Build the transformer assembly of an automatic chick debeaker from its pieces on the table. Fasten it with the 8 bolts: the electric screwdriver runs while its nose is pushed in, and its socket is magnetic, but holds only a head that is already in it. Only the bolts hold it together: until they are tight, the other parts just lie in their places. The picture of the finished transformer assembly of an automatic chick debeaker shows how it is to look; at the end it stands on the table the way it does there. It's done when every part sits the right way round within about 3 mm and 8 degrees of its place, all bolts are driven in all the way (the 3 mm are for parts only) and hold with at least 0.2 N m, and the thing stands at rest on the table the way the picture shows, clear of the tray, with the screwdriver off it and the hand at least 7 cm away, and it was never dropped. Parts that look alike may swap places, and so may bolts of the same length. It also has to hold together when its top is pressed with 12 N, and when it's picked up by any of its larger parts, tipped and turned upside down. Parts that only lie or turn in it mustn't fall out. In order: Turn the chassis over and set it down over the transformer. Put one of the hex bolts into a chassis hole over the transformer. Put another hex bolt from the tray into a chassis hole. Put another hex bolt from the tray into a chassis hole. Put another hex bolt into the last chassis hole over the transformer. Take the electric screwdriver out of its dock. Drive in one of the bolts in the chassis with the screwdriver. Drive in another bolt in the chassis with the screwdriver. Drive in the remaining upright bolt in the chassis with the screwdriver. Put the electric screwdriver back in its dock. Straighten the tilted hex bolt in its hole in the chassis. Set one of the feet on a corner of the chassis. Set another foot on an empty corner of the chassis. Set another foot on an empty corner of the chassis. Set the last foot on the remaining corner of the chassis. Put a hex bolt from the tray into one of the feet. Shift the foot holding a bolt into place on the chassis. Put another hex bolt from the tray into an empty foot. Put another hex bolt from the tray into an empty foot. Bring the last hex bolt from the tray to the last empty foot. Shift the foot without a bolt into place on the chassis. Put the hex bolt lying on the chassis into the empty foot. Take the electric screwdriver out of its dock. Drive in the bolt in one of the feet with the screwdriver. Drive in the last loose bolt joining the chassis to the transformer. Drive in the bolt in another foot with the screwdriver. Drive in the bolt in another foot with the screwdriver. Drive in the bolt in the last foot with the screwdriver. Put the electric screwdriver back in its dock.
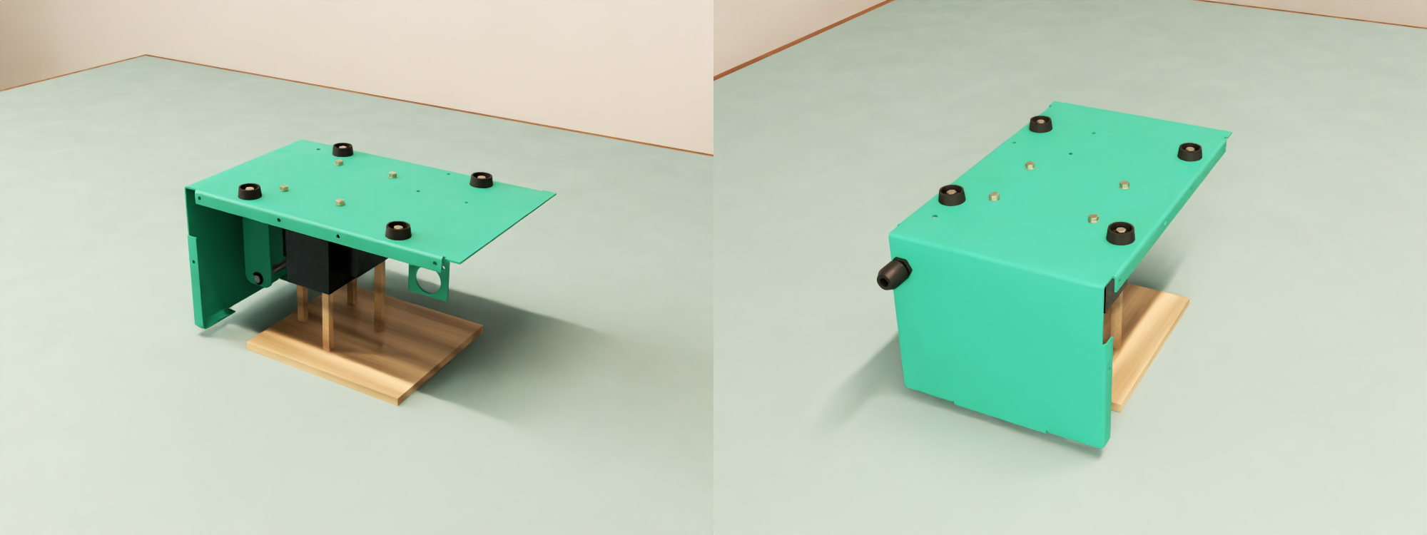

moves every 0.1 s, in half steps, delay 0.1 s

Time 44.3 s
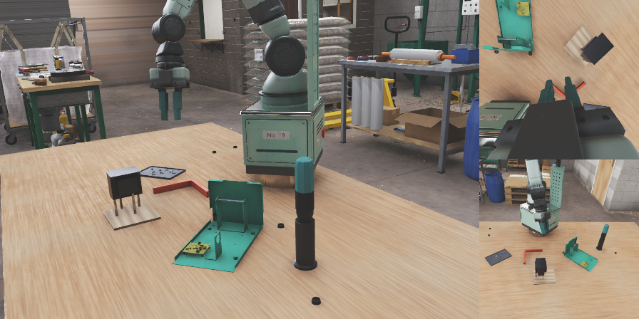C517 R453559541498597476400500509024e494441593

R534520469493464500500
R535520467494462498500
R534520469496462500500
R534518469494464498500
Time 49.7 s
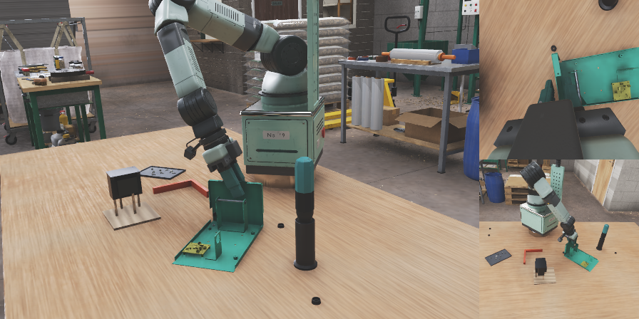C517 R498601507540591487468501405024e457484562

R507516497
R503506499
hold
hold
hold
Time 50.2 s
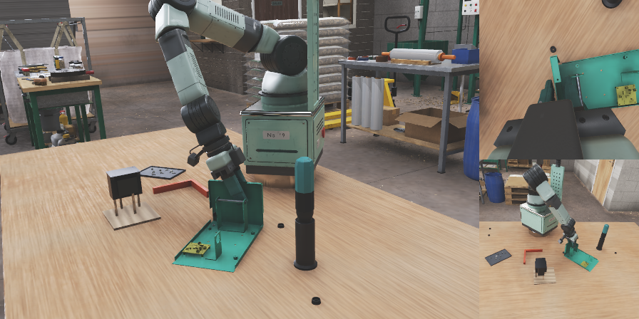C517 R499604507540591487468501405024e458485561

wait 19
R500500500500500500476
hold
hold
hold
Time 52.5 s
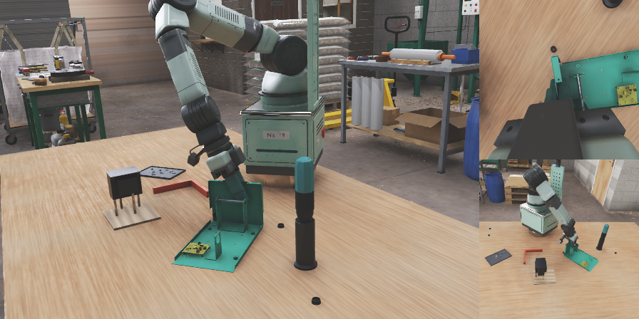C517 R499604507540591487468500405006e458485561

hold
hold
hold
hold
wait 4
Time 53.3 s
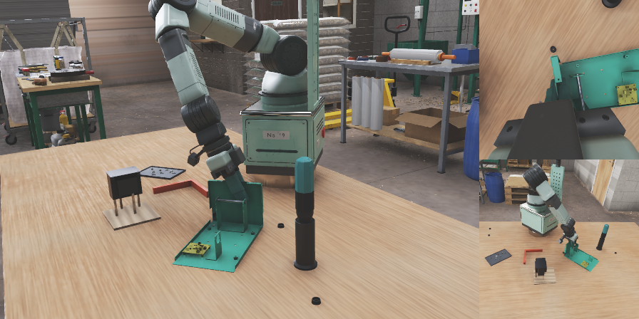C517 R499604507540591487468501405006e457485561

hold
hold
hold
hold
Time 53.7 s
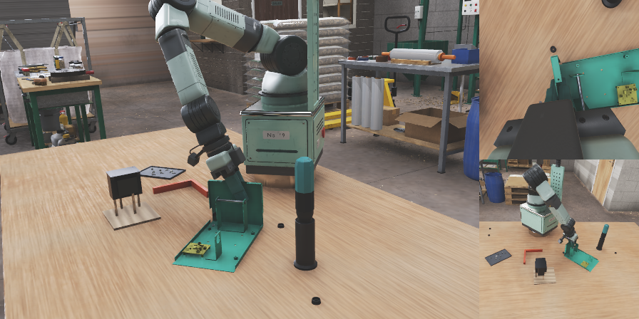C517 R499604507540591487468501405006e457485561

hold
hold
hold
hold
hold
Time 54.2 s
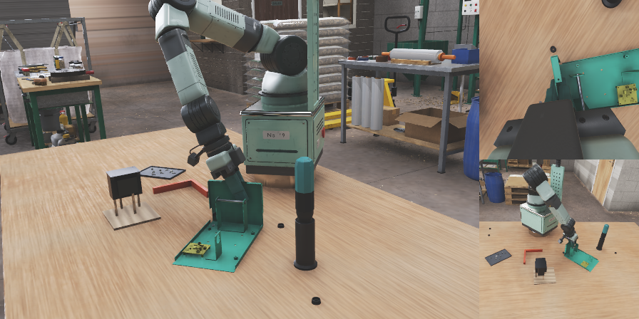C517 R499604507540591487468501405006e457485561

hold
hold
hold
hold
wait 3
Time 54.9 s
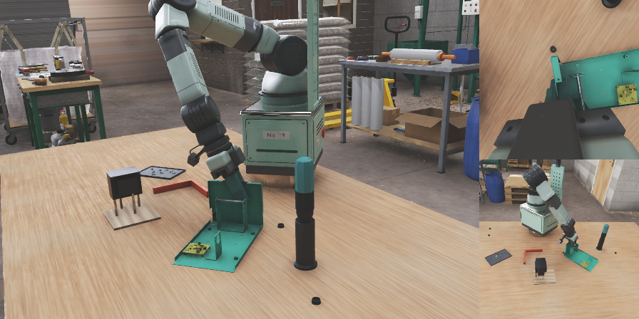C517 R499604507540591487468501405006e458485561

hold
hold
hold
hold
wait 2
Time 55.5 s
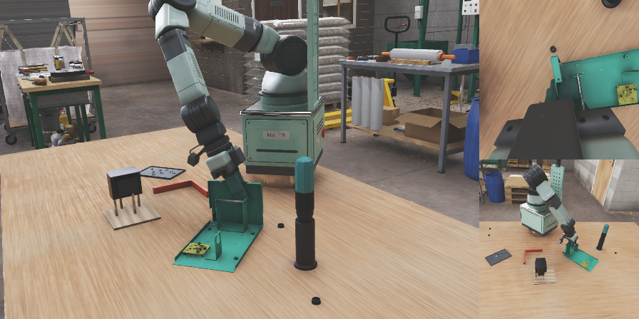C517 R499604507540591487468501405006e457485561

hold
hold
hold
hold
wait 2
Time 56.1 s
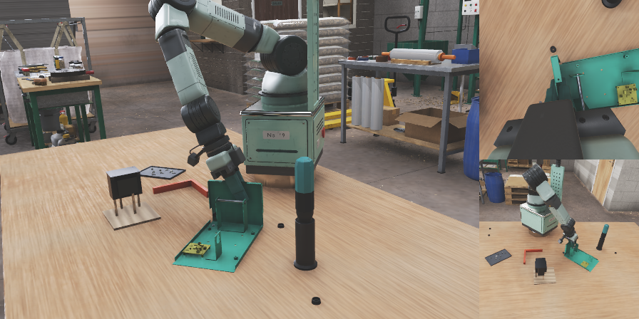C517 R499604507540591487468501405006e458485561

hold
hold
hold
hold
hold
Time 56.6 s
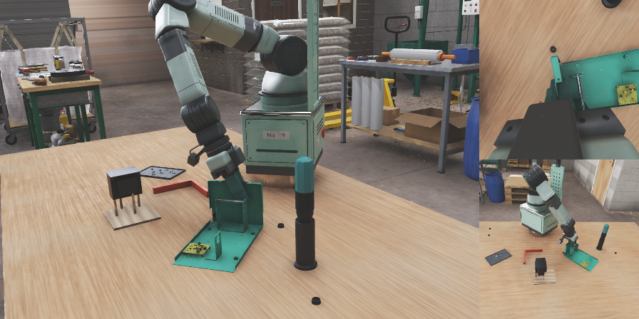C517 R499604507540591487468501405006e457485561

hold
hold
hold
hold
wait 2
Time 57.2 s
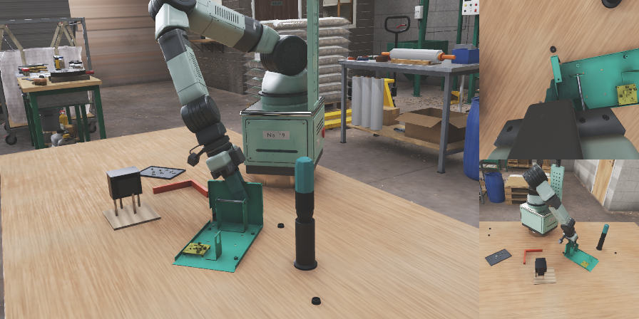C517 R499604507540591487468501405006e458485561

hold
hold
hold
hold
hold
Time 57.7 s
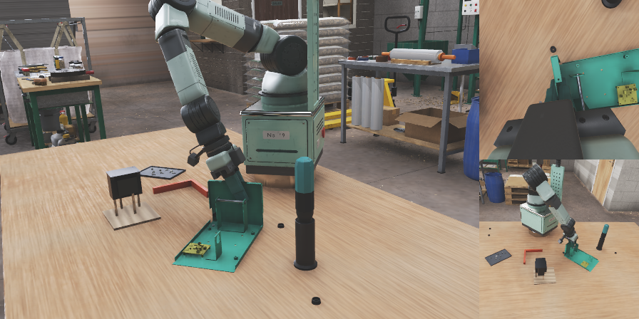C517 R499604507540591487468501405006e457486561

hold
hold
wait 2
R500492500
R500480500
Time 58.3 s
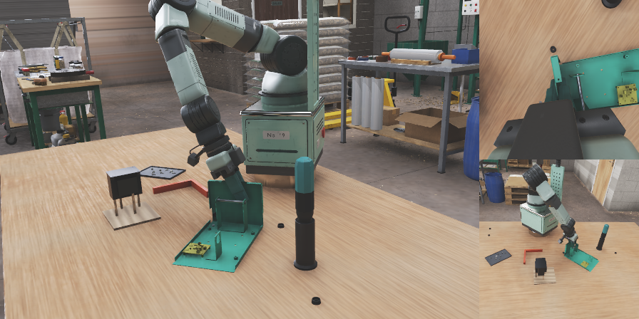C517 R499603507540591487468501405006e457485561

R498464492498500499500
R492448483498500496500
R483438468498502492500
R473434452499508487500
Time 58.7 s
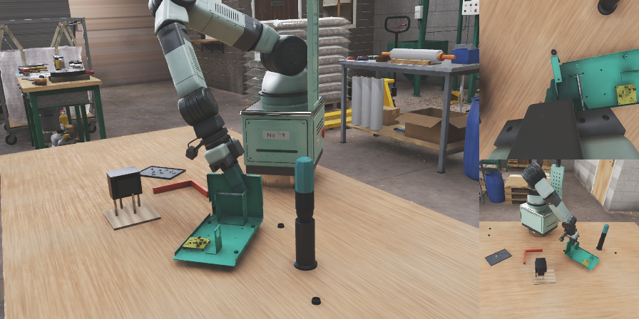C517 R498597506543590489468503405006e457483564

R465434443499514487500
R457434440499518490500
R451442443502522494500
R444448443502526497500
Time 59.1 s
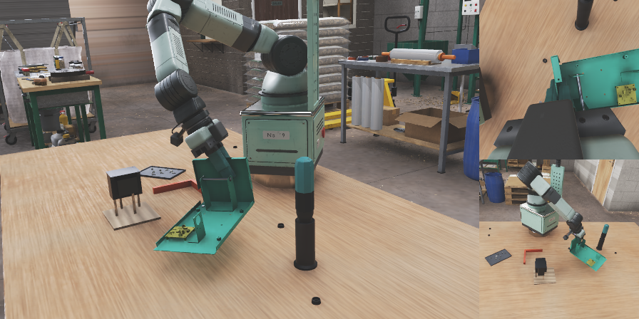C517 R491583494550585486460508409006e455484567

R438456444503532502500
R436464448503534507500
R436468452503534507500
R436468455505536508500
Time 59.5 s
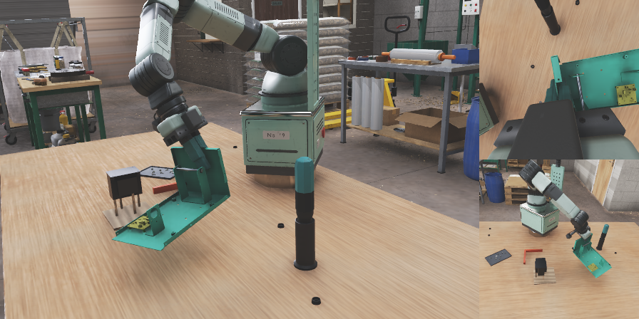C517 R478574483546586479441513420006e458482565

R443470459506536506500
R446470461504536505500
R450472464501536506500
R452470463500536504500
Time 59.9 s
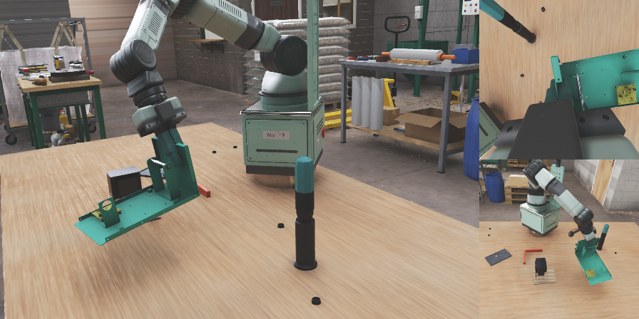C517 R464567473536589472419515444006e462479560

R456470465500536504500
R458470469500536504500
R462470471497538505500
R463468472497538505500
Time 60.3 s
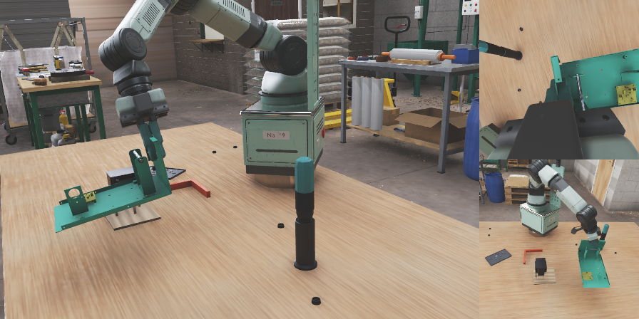C517 R456562466527590465407514465006e465477558

R467470474497536505500
R466472476497536505500
R469472478497536505500
R471470479497536505500
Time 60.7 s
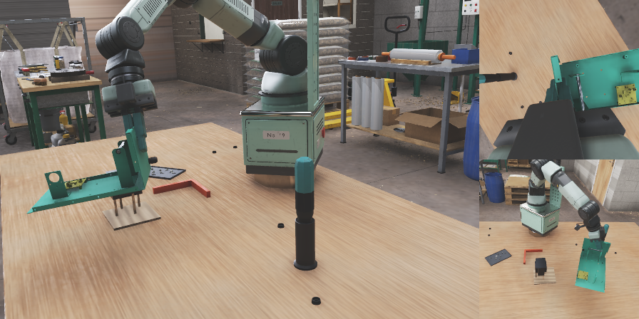C517 R448556459512589456401512497006e470472554

R474470481497536508500
R476472482497536508500
R478474486497536508500
R479476489498536506500
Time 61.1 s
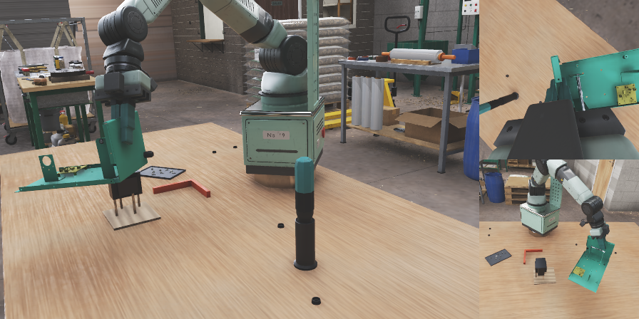C517 R443551456499588453403510521006e476468552

R480474490498536506500
R481478493500536507500
R484478495502536508500
R486480496503536507500
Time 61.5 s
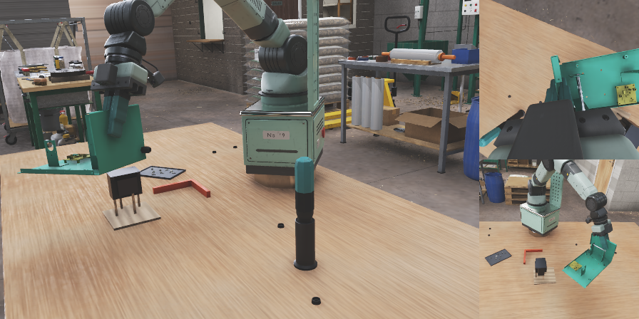C517 R438546453481588456414507550006e486464545

R487482499501538506500
R490484501501538506500
R492486502504536505500
R492488505507536504500
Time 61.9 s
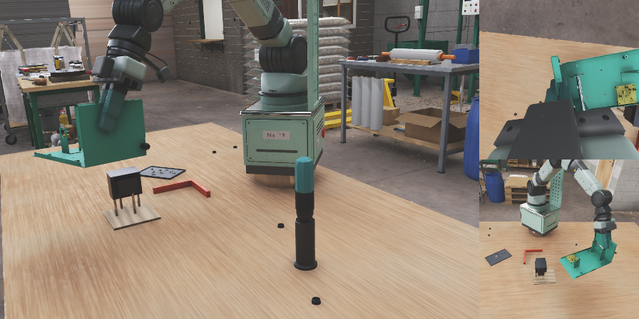C517 R436543453467587464432505573006e495464539

R495492508506536502500
R496492510506536502500
R497496512506534502500
R500498514507534500500
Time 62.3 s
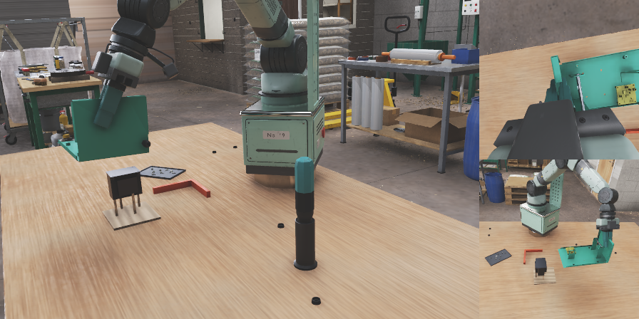C517 R434541454460588475452502588006e500466535

R502500515507536497500
R502502515507536497500
R503506518508536495500
R505508518508534495500
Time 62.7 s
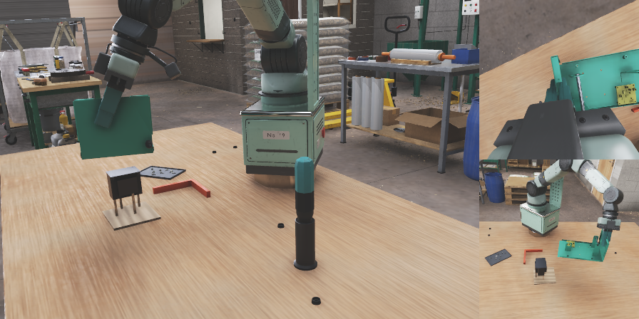C517 R434542457457590490478500598006e503470530

R505510522506534494500
R508514524506536494500
R508514524506536494500
R511518524504536493500
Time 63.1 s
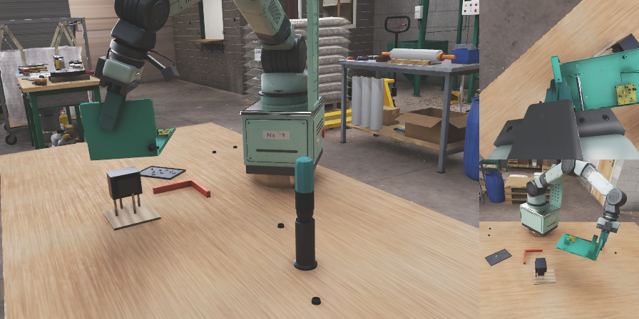C517 R436545462460592504505498600006e503474526

R509520527503536495500
R510524530502536497500
R509528531502536497500
R509530534499536497500
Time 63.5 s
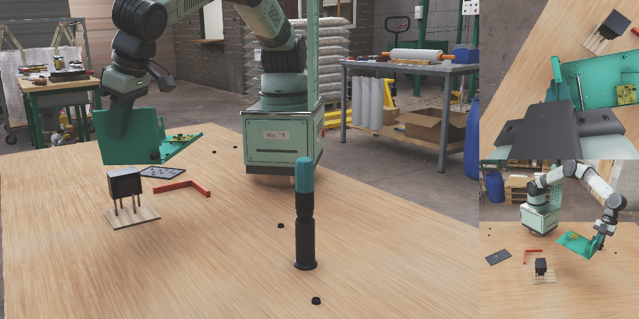C517 R438551468467593516536497593006e503478524

R512536538500536500500
R512536541502536501500
R513542546503534502500
R510548551503534507500
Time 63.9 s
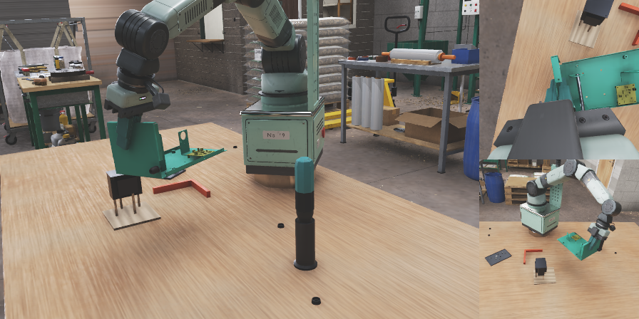C517 R440558475471593522558499581006e504477524

R514552556504534509500
R515556562506534509500
R519560564509534508500
R522560563509534508500
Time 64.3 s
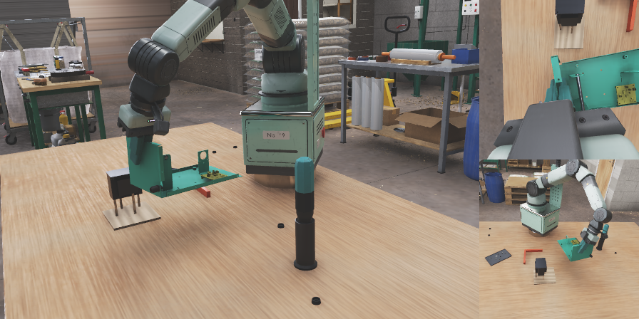C517 R443572489470590532580505560006e510479520

R526562559508534503500
R531562552504536498500
R537562547500536493500
R539558536496534488500
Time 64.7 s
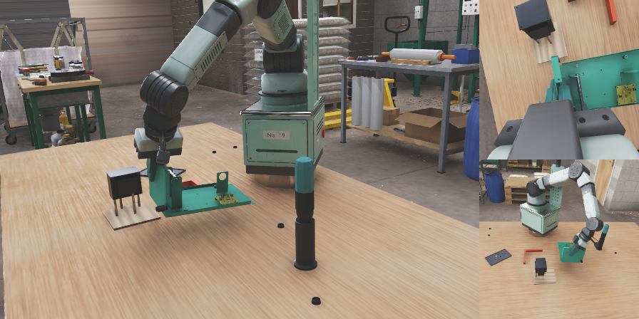C517 R448585500475588541591507540006e512484518

R533552526496528488500
R524542515496518491500
R512532507498508492500
R506524502
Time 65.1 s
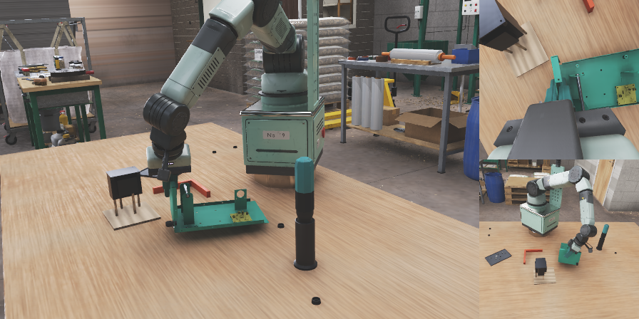C517 R454597506489590542598503520006e508488517

R503514499499500497500
hold
hold
hold
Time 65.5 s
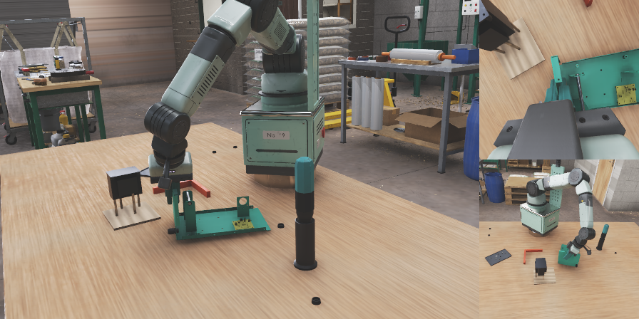C517 R455601507490590542598502519006e508490516

R501496498500500496500e484496507
hold
R500496500
R500496500499500494500
R500496500
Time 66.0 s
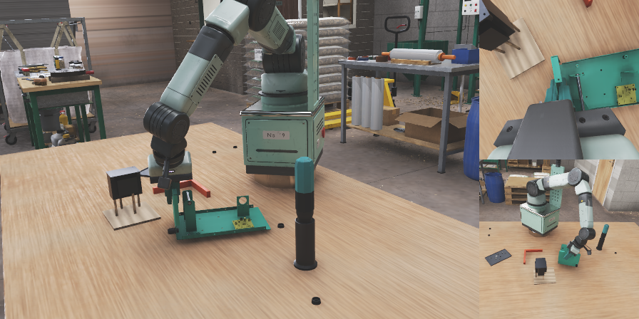C517 R455601507491590542598501519006e506490517

hold
R503498499
hold
hold
hold
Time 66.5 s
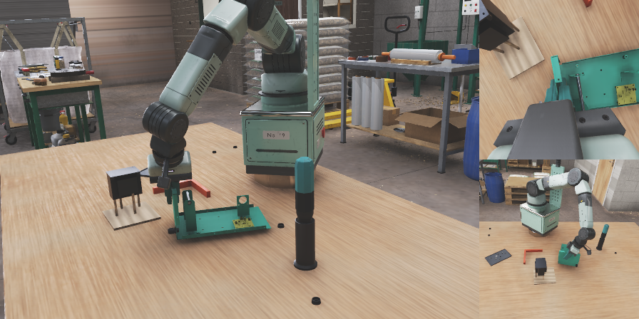C517 R455601507492591542598500519006e506489517

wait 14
R501502503496500495500
R498508506488500493500
R497506512476500490500
R498496518469500490500
R498490522464500489500
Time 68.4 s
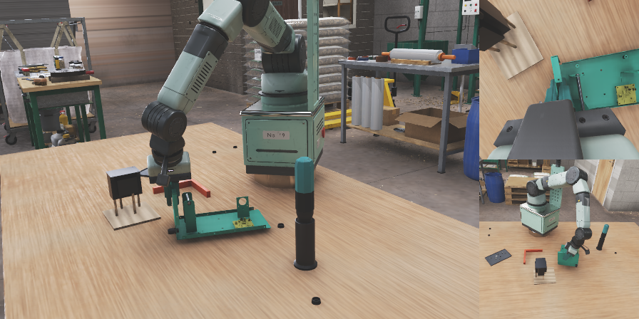C517 R454603508494594533598499519006e502486520

R497490524463502488500
R497492527463502488500
R497494527464500489500
R497496527465500488500
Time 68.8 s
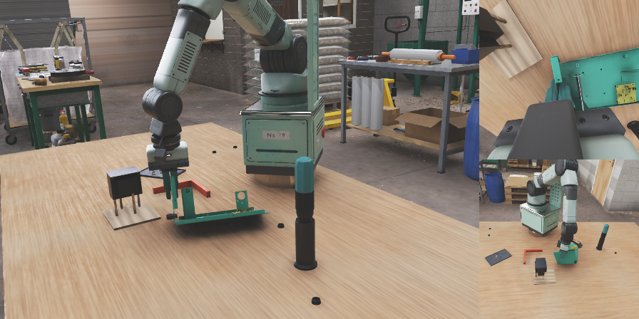C517 R453601513500600505598499519006e489473535

R497498527465500488500
R496500528464502489500
R496502528467502489500
R497504527465500488500
